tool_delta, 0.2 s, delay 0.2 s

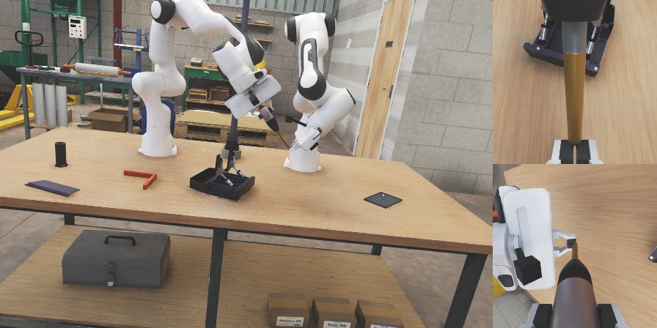R 91 210 1333, 65 76 -4, -76 65 2, 37. L 211 334 1329, -64 77 2, 3 0 100, 2. Camera 527, 3 30 95, 99 -10 0

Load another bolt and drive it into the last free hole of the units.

R499500504501500500491 L502500500500500500501
